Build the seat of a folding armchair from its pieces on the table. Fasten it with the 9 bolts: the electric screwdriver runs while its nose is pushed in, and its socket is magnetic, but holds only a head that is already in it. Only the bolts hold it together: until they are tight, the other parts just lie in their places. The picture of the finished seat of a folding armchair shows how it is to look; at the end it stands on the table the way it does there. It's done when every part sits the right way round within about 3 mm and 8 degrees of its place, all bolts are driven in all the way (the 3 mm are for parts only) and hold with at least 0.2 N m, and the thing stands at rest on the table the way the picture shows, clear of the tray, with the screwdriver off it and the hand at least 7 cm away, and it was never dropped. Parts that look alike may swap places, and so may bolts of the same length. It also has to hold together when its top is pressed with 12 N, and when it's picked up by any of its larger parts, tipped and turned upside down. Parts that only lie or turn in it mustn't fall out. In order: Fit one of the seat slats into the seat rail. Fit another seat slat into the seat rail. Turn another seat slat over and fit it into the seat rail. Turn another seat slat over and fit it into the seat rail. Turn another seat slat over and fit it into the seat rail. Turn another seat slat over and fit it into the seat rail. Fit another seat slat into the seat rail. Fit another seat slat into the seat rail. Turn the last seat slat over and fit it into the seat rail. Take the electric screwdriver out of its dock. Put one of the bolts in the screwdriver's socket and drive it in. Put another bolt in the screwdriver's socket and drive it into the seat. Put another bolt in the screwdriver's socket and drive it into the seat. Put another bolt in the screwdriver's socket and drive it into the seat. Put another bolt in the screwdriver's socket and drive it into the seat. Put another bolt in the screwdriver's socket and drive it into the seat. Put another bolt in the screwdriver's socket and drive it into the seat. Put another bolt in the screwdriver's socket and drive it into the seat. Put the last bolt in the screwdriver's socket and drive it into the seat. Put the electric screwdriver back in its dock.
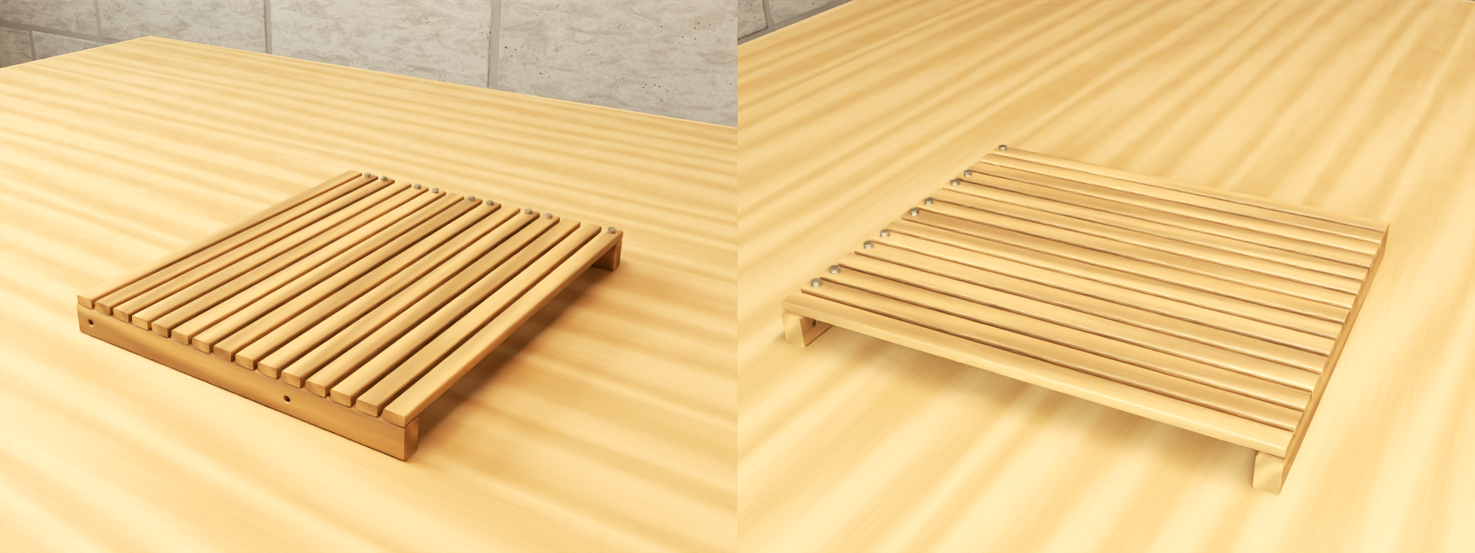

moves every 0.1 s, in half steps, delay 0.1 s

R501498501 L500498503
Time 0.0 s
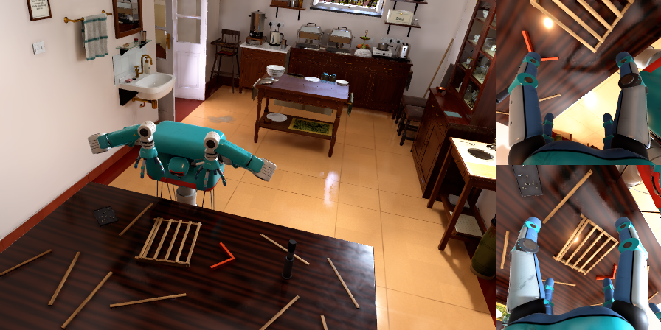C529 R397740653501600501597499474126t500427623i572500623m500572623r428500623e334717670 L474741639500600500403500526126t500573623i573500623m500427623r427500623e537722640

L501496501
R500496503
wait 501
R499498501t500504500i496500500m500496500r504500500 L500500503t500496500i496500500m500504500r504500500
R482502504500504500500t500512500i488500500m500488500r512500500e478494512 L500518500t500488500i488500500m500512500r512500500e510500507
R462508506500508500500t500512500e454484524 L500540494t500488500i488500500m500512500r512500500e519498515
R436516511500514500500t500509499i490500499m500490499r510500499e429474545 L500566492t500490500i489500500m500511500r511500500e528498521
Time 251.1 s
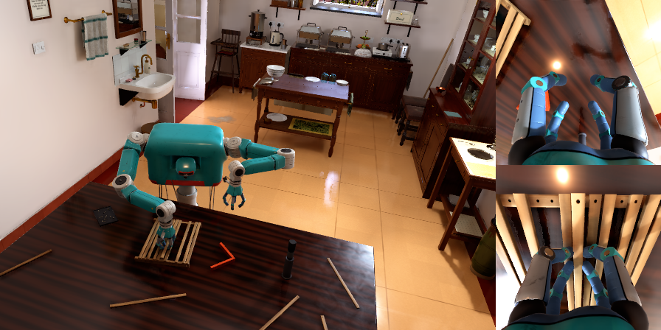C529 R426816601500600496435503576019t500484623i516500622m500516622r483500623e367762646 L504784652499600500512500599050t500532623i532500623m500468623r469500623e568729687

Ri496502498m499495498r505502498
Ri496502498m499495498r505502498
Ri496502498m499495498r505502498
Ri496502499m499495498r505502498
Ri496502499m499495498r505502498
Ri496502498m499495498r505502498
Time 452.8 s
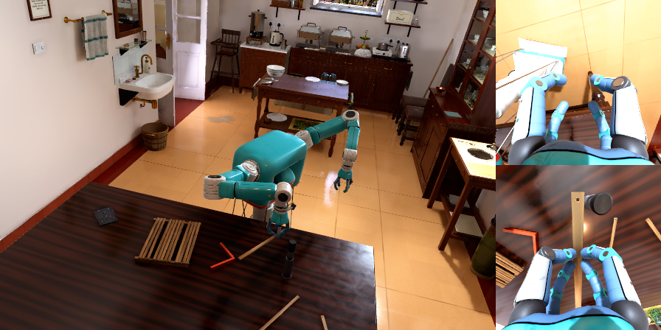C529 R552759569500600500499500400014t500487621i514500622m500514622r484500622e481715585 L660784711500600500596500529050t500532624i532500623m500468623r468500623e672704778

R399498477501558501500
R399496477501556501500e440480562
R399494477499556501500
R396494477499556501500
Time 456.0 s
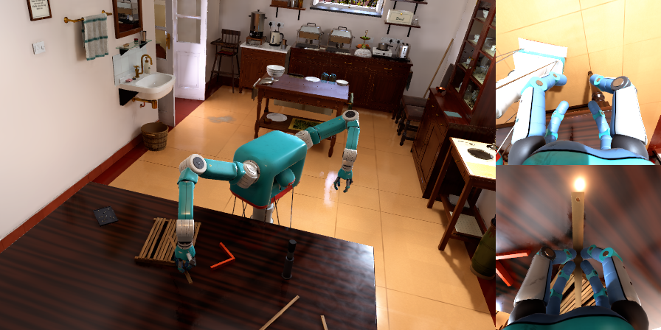C529 R456795546499600499405499532014t500487621i514500622m500514622r484500622e455708612 L660784711501600500596499529050t500532624i532500623m500468623r468500623e672704778

R457498527500508500500 L497498470500508500500 B508500465
R440498538500512500500 L496498457500510500500 B511499452
R438498542500512500500 L494498456500512500500 B513498442
R446496542500510500500 L493498460500510500500 B515497436
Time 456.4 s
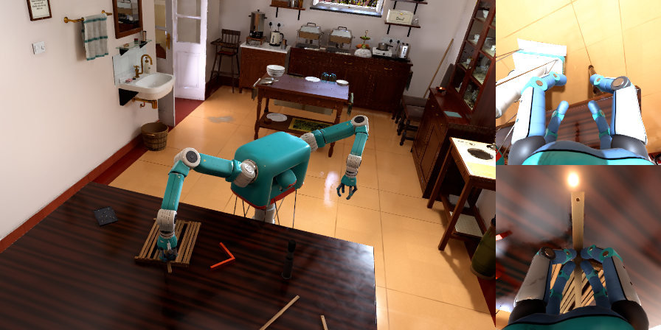C529 R435795560499600499411500546014t500487621i514500622m500514622r484500622e447707624 L661783693500600500599500515050t500532624i532500623m500468623r468500623e681704758

R461496534500508500500 L491496470500508500500 B517495434
R477498519 L491496481 B518493435
R490500501 L493498493 B517492441
R503498486501498499500 L498498507500498500500 B516491449
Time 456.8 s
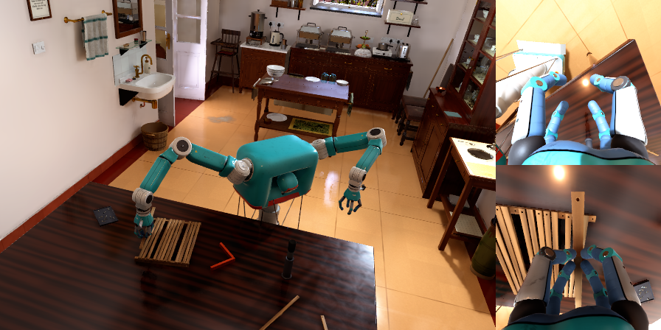C529 R400795598499600499430500571014t500487621i514500622m500514622r484500622e436706650 L656783655500600500599500484050t500532624i532500623m500468623r468500623e692704716

R509496475500496500500 L502496514500496500500 B514489456
R515498458500494500500 L504496516500494500500 B512488467
R520498448500492500500 L509498521499492499500 B510487477
R521496447501490501500 L513498529499490499500 B507486488
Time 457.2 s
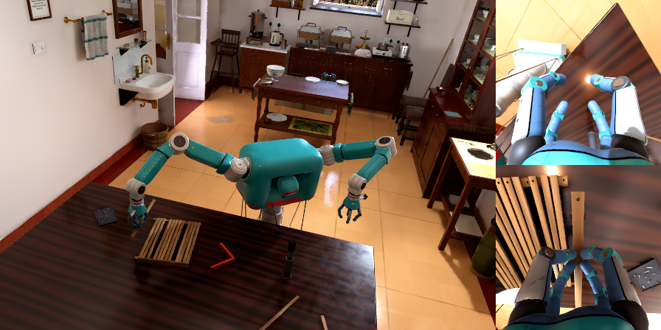C529 R390795613499600499439500580014t500487621i514500622m500514622r485500622e431707664 L651783638500600500596500472050t500532624i532500623m500468623r468500623e697704689

R524496441501490501500 L516496529500490500500
R524496444500490500500 L515496530499490501500
R518496464 L509496524e506496524
L503496511500498500500
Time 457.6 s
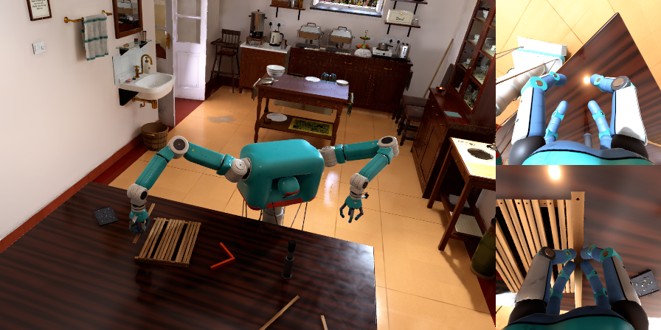C529 R395795602499600500435499576014t500487621i514500622m500514622r485500622e431709657 L654784641500600499597499477050t500532624i532500623m500468623r468500623e700704691

hold
R499498501
L500498500
hold
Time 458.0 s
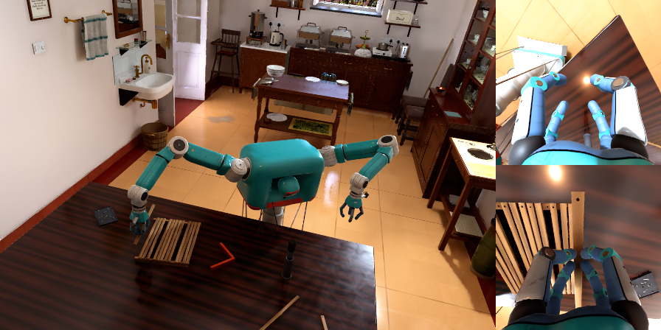C529 R396795600499600500434499575014t500487621i514500622m500514622r485500622e431709656 L655784642500600499598499478050t500532624i532500623m500468623r468500623e700703692

hold
hold
B500500500
hold
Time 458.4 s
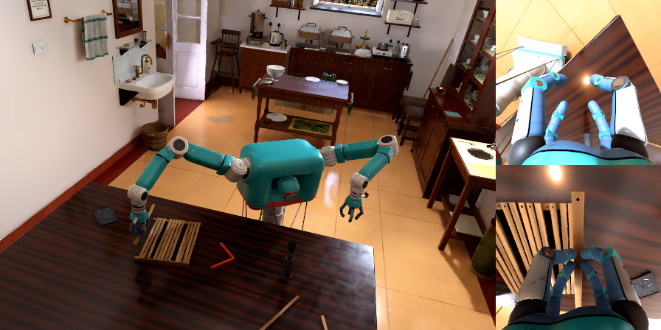C529 R396795600499600500434499575014t500487621i514500622m500514622r485500622e431709656 L655784642500600499598499478050t500532624i532500623m500468623r468500623e700703692

R500498500 L500498500
hold
hold
hold
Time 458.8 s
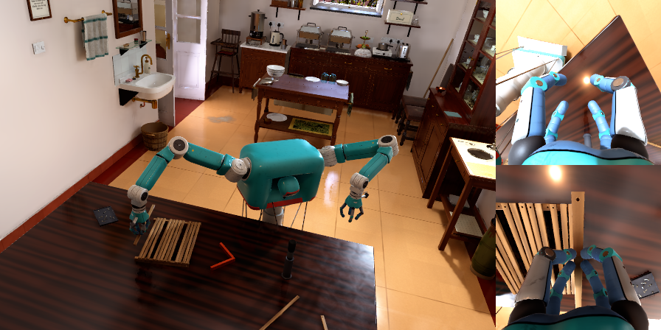C529 R396795600499600500434500575014t500487621i514500622m500514622r485500622e431709656 L655784642500600499598499478050t500532624i532500623m500468623r468500623e700703692

hold
hold
hold
hold
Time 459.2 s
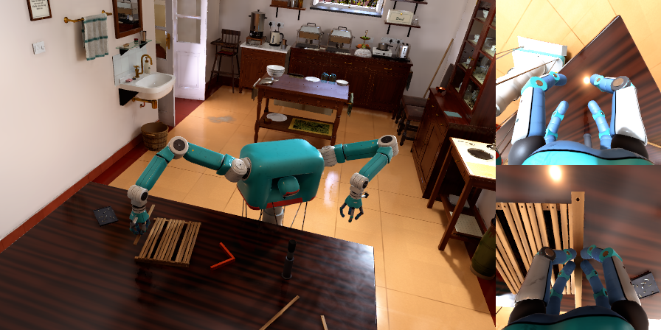C529 R396795600499600500434499575014t500487621i514500622m500514622r485500622e431709656 L655784642500600499598499478050t500532624i532500623m500468623r468500623e700703692

hold
hold
hold
hold
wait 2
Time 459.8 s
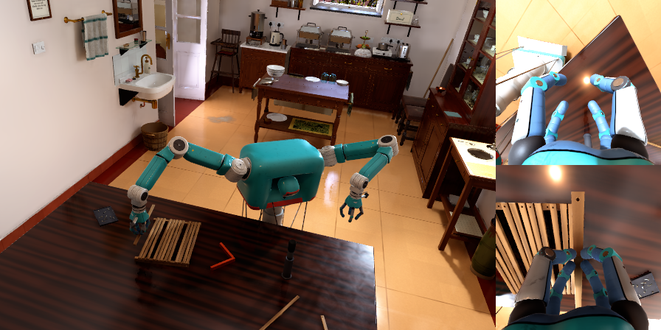C529 R396795600499600500434499575014t500487621i514500622m500514622r485500622e431709656 L655784642500600499598499478050t500532624i532500623m500468623r468500623e700703692

hold
hold
hold
hold
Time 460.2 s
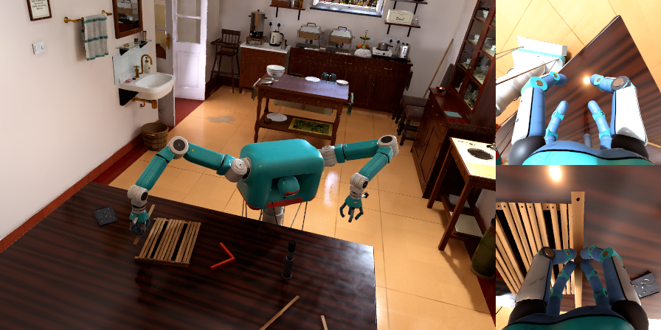C529 R396795600499600500434499575014t500487621i514500622m500514622r485500622e431709656 L655784642500600499598499478050t500532624i532500623m500468623r468500623e700703692

hold
hold
hold
hold
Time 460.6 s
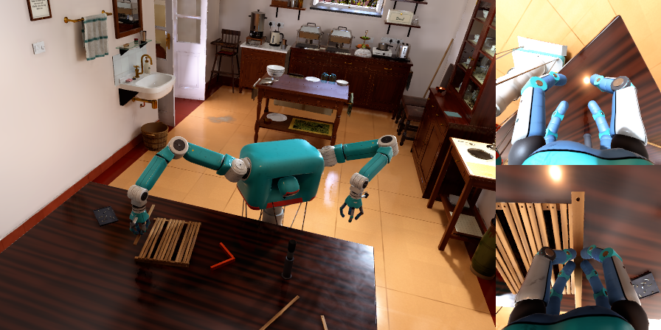C529 R396795600499600500434499575014t500487621i514500622m500514622r485500622e431709656 L655784642500600499598499478050t500532624i532500623m500468623r468500623e700703692

hold
hold
hold
hold
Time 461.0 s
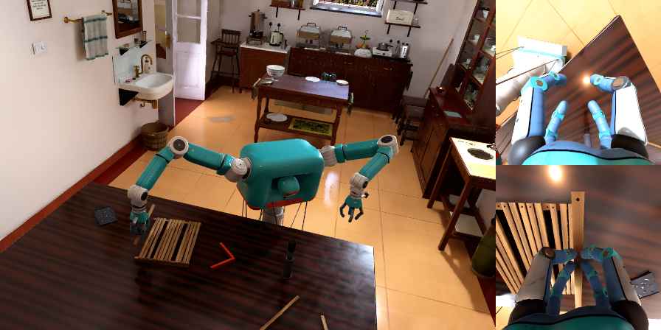C529 R396795600499600500434499575014t500487621i514500622m500514622r485500622e431709656 L655784642500600499598499478050t500532624i532500623m500468623r468500623e700703692

hold
hold
hold
hold
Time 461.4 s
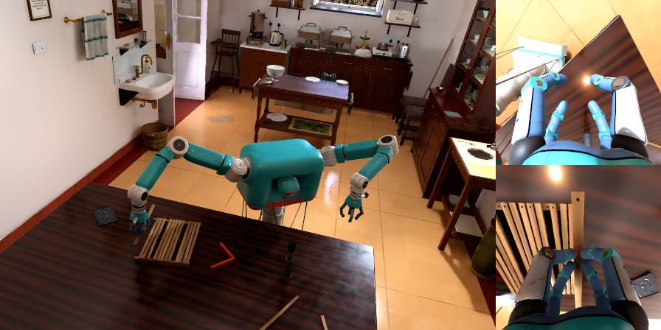C529 R396795600499600500434499575014t500487621i514500622m500514622r485500622e431709656 L655784642500600499598499478050t500532624i532500623m500468623r468500623e700703692

hold
hold
hold
hold
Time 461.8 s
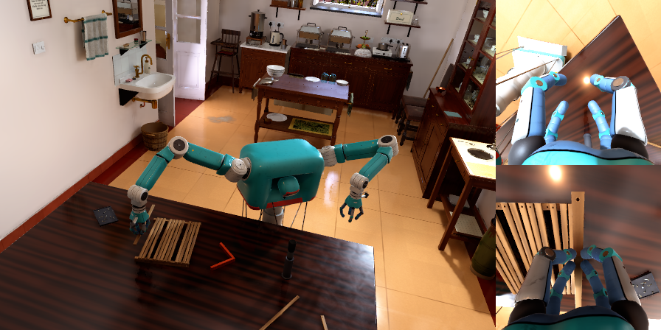C529 R396795600499600500434499575014t500487621i514500622m500514622r485500622e431709656 L655784642500600499598499478050t500532624i532500623m500468623r468500623e700703692

hold
hold
hold
hold
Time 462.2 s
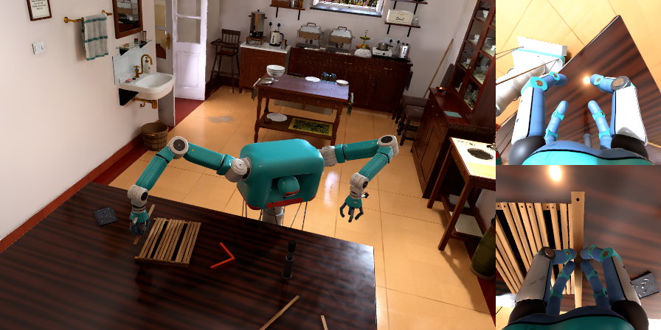C529 R396795600499600500434499575014t500487621i514500622m500514622r485500622e431709656 L655784642500600499598499478050t500532624i532500623m500468623r468500623e700703692

hold
hold
hold
hold
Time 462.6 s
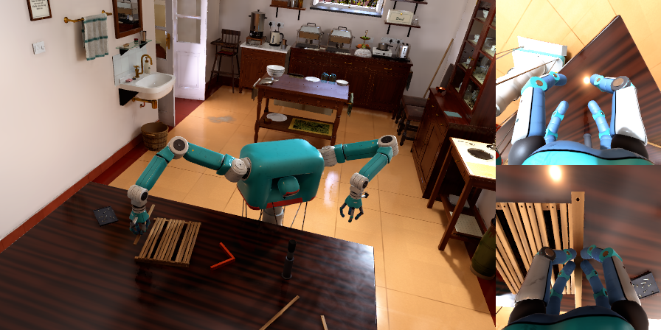C529 R396795600499600500434499575014t500487621i514500622m500514622r485500622e431709656 L655784642500600499598499478050t500532624i532500623m500468623r468500623e700703692

hold
hold
hold
hold
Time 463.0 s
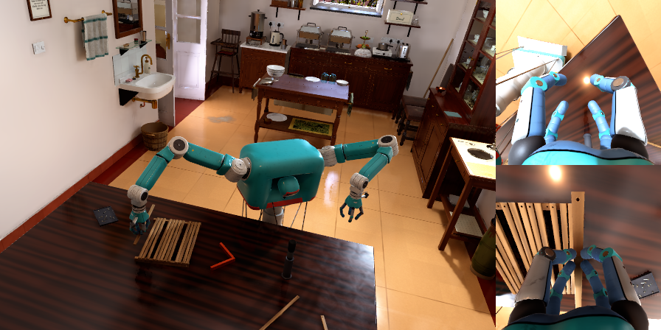C529 R396795600499600500434499575014t500487621i514500622m500514622r485500622e431709656 L655784642500600499598499478050t500532624i532500623m500468623r468500623e700703692

hold
hold
hold
hold
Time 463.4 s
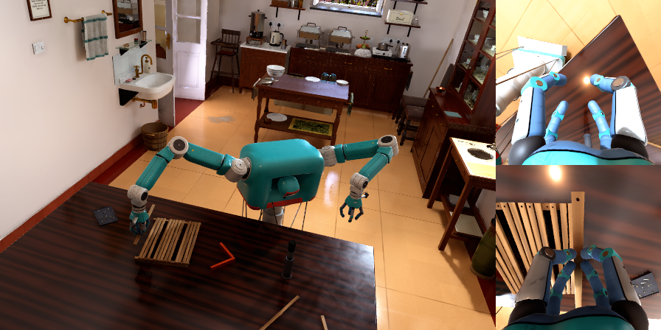C529 R396795600499600500434499575014t500487621i514500622m500514622r485500622e431709656 L655784642500600499598499478050t500532624i532500623m500468623r468500623e700703692

hold
hold
hold
hold
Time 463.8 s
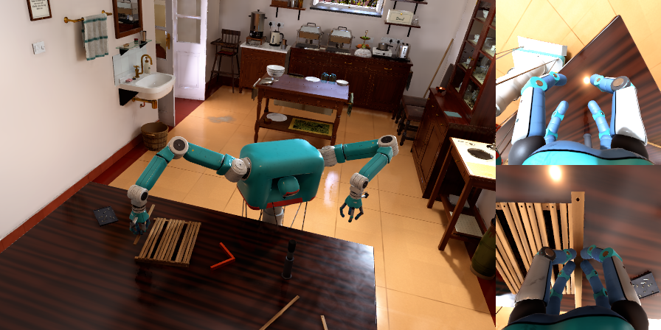C529 R396795600499600500434499575014t500487621i514500622m500514622r485500622e431709656 L655784642500600499598499478050t500532624i532500623m500468623r468500623e700703692

hold
hold
hold
R500508503
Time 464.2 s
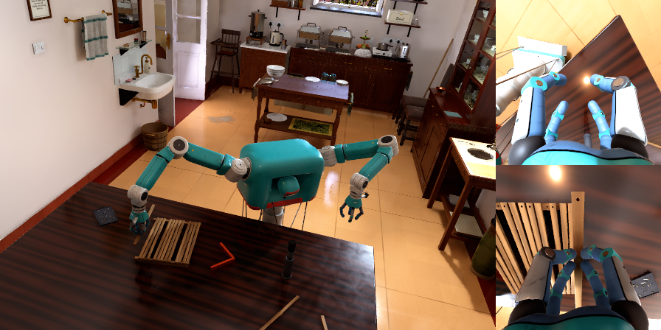C529 R396795600499600500434499575014t500487621i514500622m500514622r485500622e431709656 L655784642500600499598499478050t500532624i532500623m500468623r468500623e700703692

R500528508497502500500
R500548514494502500500
R498562518492502500500
R497560517492502500500
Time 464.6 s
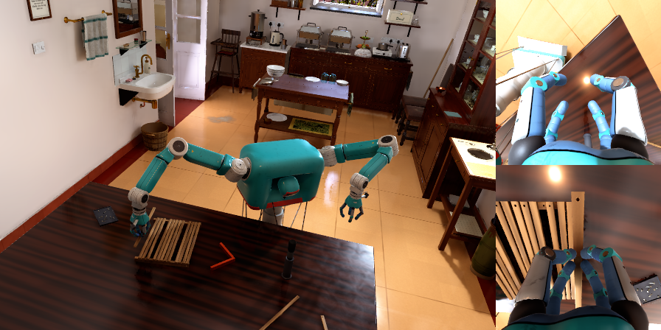C529 R396801602499600498435501576014t500487621i514500622m500514622r485500622e431710655 L655784642500600499598499478050t500532624i532500623m500468623r468500623e700703692

R498544510
R498530504
R499526501
R499518501
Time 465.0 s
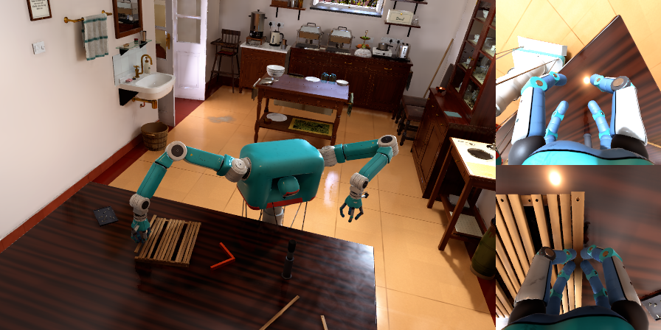C529 R395812604499600494436504577014t500487621i514500622m500514622r485500622e430712652 L655784642500600499598499478050t500532624i532500623m500468623r468500623e700703692

hold
hold
hold
hold
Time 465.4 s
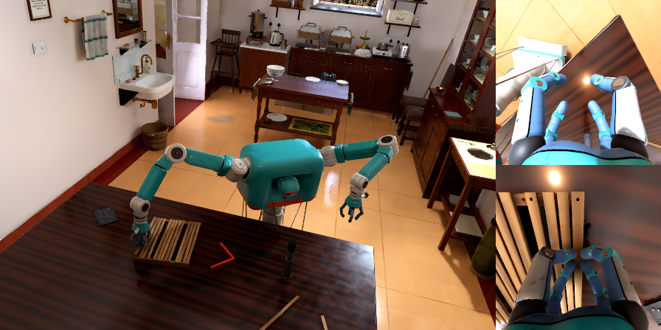C529 R395815604499600494436504577014t500487621i514500622m500514622r485500622e430713650 L655784642500600499598499478050t500532624i532500623m500468623r468500623e700703692

hold
hold
hold
hold
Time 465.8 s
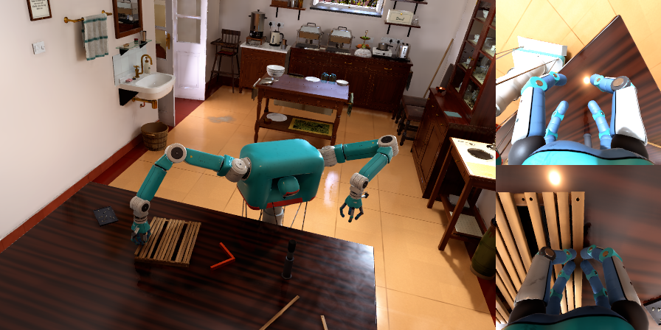C529 R395815604499600494436504577014t500487621i514500622m500514622r485500622e430713650 L655784642500600499598499478050t500532624i532500623m500468623r468500623e700703692

hold
hold
hold
hold
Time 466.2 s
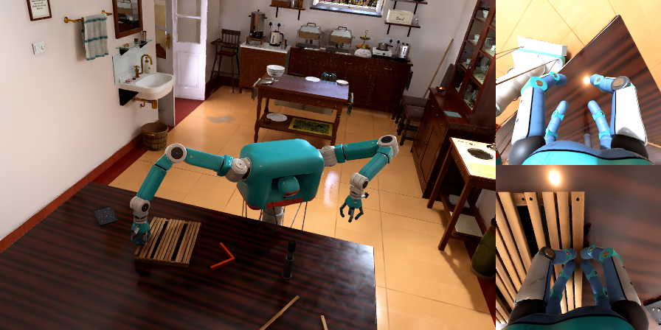C529 R395815604499600494436504577014t500487621i514500622m500514622r485500622e430713650 L655784642500600499598499478050t500532624i532500623m500468623r468500623e700703692

hold
hold
hold
hold
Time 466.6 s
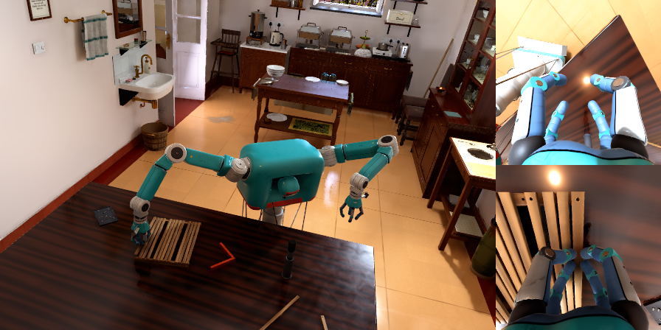C529 R395815604499600494436504577014t500487621i514500622m500514622r485500622e430713651 L655784642500600499598499478050t500532624i532500623m500468623r468500623e700703692

hold
hold
hold
hold
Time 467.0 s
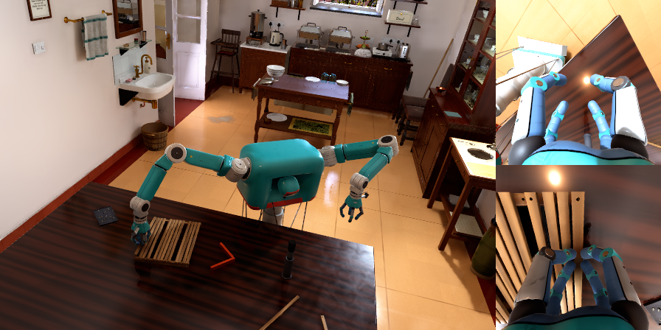C529 R395815604499600494436504577014t500487621i514500622m500514622r485500622e430713651 L655784642500600499598499478050t500532624i532500623m500468623r468500623e700703692

hold
hold
hold
hold
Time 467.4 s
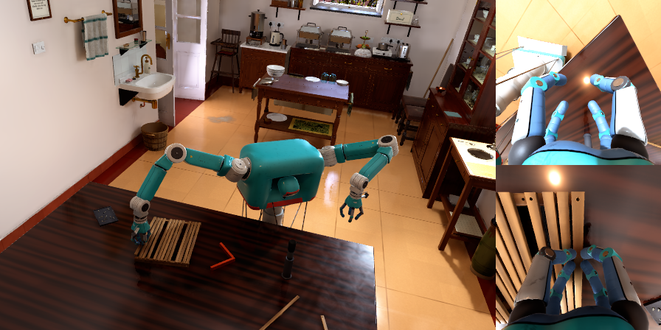C529 R395815604499600494436504577014t500487621i514500622m500514622r485500622e430713651 L655784642500600499598499478050t500532624i532500623m500468623r468500623e700703692

hold
hold
hold
hold
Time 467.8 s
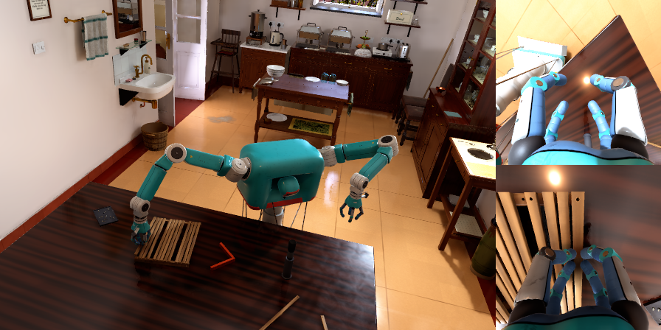C529 R395815604499600494436504577014t500487621i514500622m500514622r485500622e430713651 L655784642500600499598499478050t500532624i532500623m500468623r468500623e700703692

hold
hold
hold
hold
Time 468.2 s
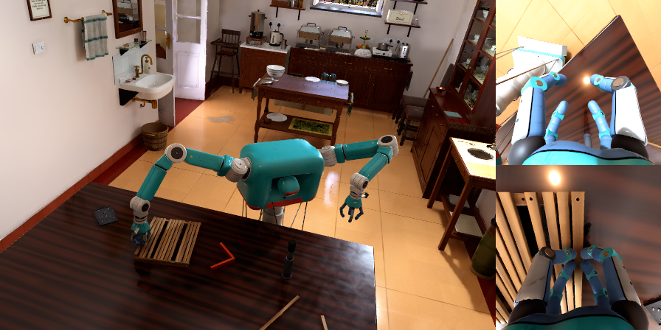C529 R395815604499600494436504577014t500487621i514500622m500514622r485500622e430713651 L655784642500600499598499478050t500532624i532500623m500468623r468500623e700703692

hold
hold
hold
hold
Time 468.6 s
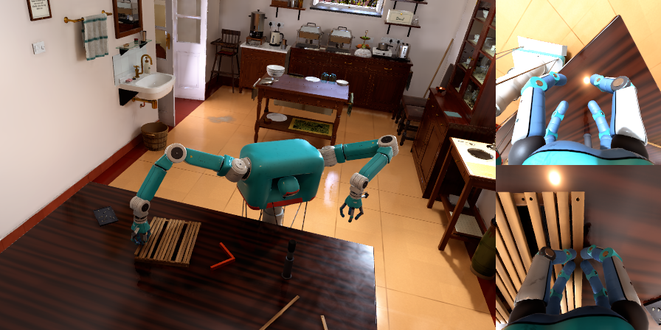C529 R395815604499600494436504577014t500487621i514500622m500514622r485500622e430713651 L655784642500600499598499478050t500532624i532500623m500468623r468500623e700703692

hold
hold
hold
R499498499
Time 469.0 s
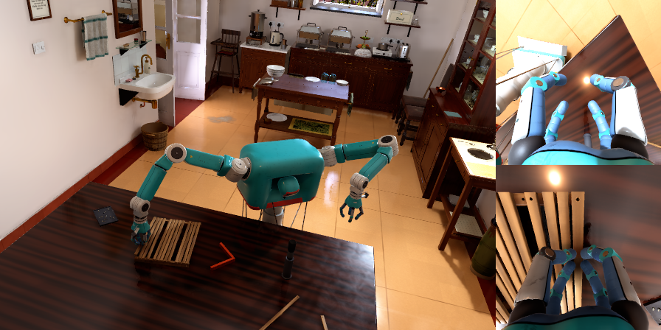C529 R395815604499600494436504577014t500487621i514500622m500514622r485500622e430713651 L655784642500600499598499478050t500532624i532500623m500468623r468500623e700703692

R500498497
hold
hold
R500496503
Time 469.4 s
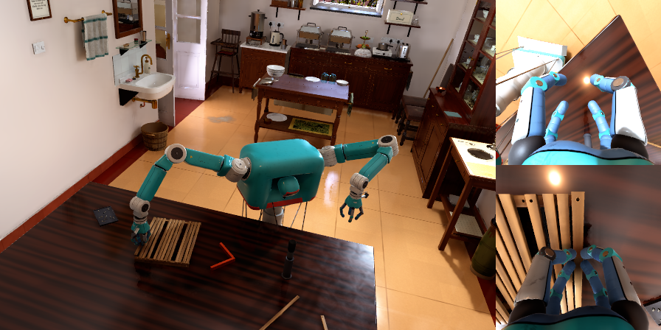C529 R395815604499600494436504577014t500487621i514500622m500514622r485500622e430714650 L655784642500600499598499478050t500532624i532500623m500468623r468500623e700703692

R501498504
R498498504
hold
R497498500
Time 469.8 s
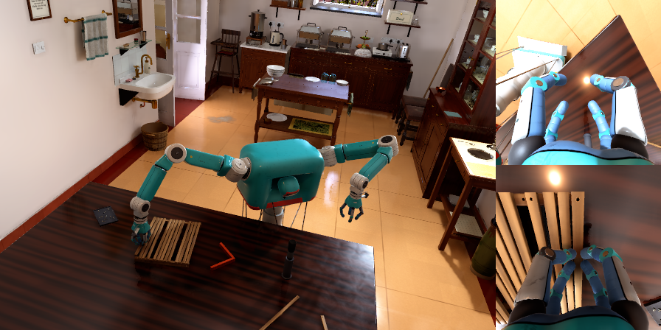C529 R395815604499600494436504577014t500487621i514500622m500514622r485500622e430713650 L655784642500600499598499478050t500532624i532500623m500468623r468500623e700703692

R497498497
hold
R501500499
R504500499
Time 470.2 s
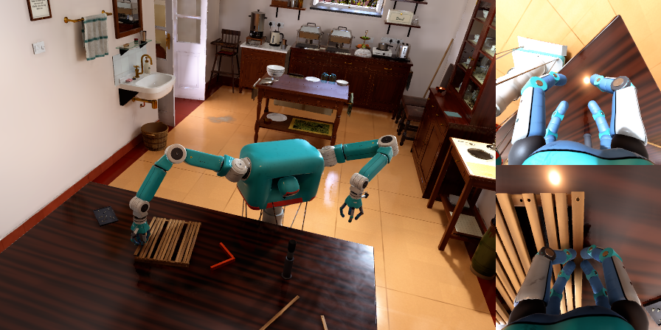C529 R394815604499600494436504577014t500487621i514500622m500514622r485500622e430714650 L655784642500600499598499478050t500532624i532500623m500468623r468500623e700703692

hold
R503498500
R503498503
R503498503
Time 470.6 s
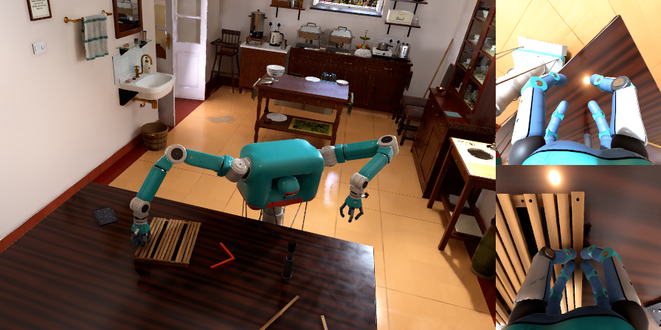C529 R395816604499600494436503577014t500487621i514500622m500514622r485500622e430714649 L655784642500600499598499478050t500532624i532500623m500468623r468500623e700703692

hold
hold
hold
hold
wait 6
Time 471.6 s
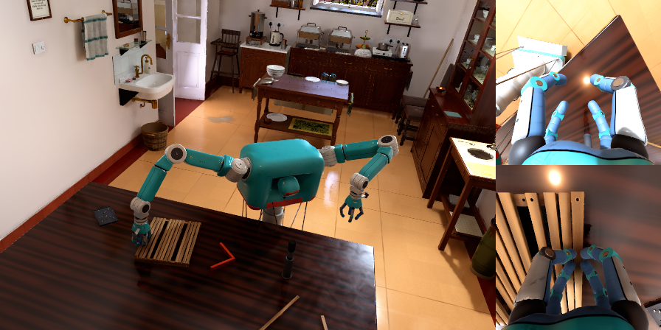C529 R396816604499600494435504576014t500487621i514500622m500514622r485500622e430714650 L655784642500600499598499478050t500532624i532500623m500468623r468500623e700703692

hold
hold
hold
hold
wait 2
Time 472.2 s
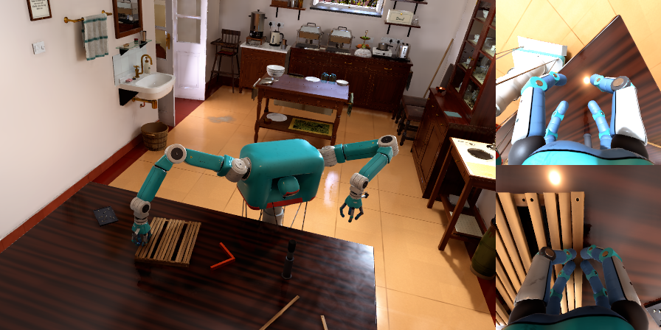C529 R396816604499600494435504576014t500487621i514500622m500514622r485500622e430714650 L655784642500600499598499478050t500532624i532500623m500468623r468500623e700703692

hold
hold
hold
hold
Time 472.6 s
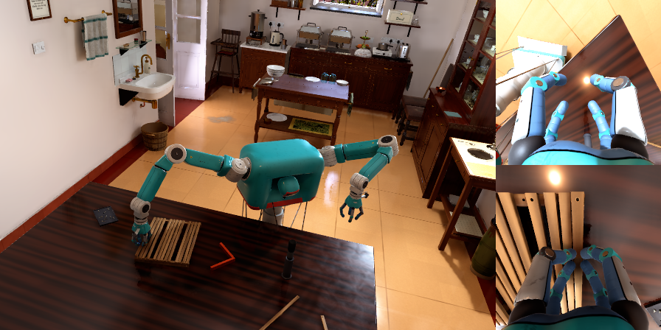C529 R396816604499600494435504576014t500487621i514500622m500514622r485500622e430714650 L655784642500600499598499478050t500532624i532500623m500468623r468500623e700703692

hold
hold
hold
hold
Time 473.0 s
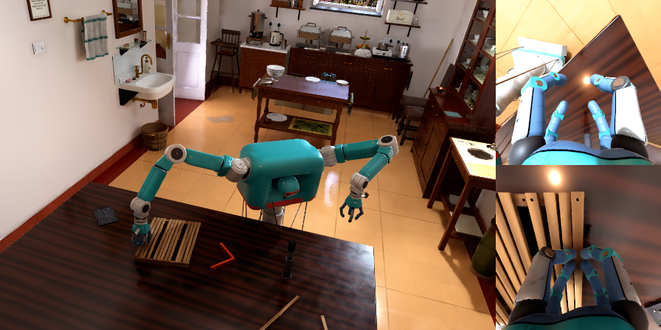C529 R396816604499600494435504576014t500487621i514500622m500514622r485500622e430714650 L655784642500600499598499478050t500532624i532500623m500468623r468500623e700703692

hold
hold
hold
hold
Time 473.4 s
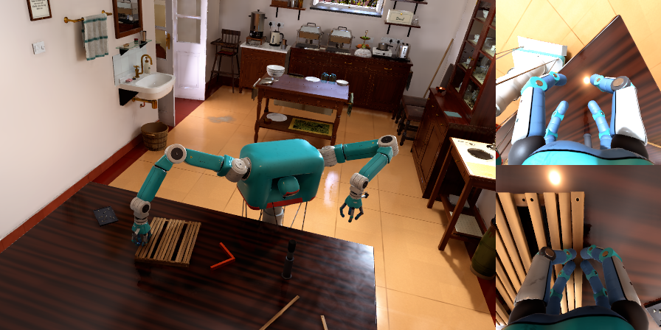C529 R396816604499600494435504576014t500487621i514500622m500514622r485500622e430714650 L655784642500600499598499478050t500532624i532500623m500468623r468500623e700703692

hold
hold
hold
hold
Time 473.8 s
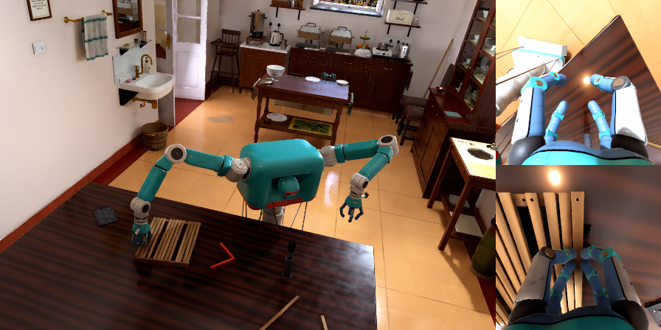C529 R396816604499600494435504576014t500487621i514500622m500514622r485500622e430714650 L655784642500600499598499478050t500532624i532500623m500468623r468500623e700703692

hold
hold
hold
hold
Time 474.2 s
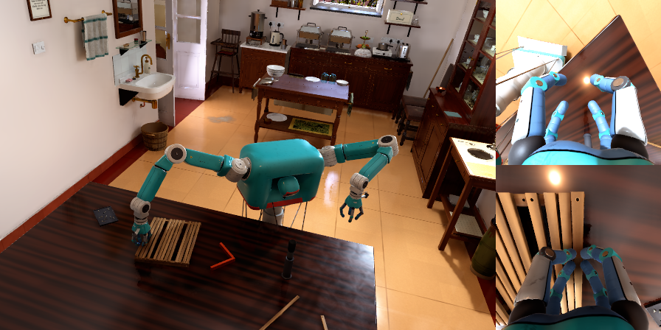C529 R396816604499600494435504576014t500487621i514500622m500514622r485500622e430714650 L655784642500600499598499478050t500532624i532500623m500468623r468500623e700703692

hold
hold
R499498501
R497498503
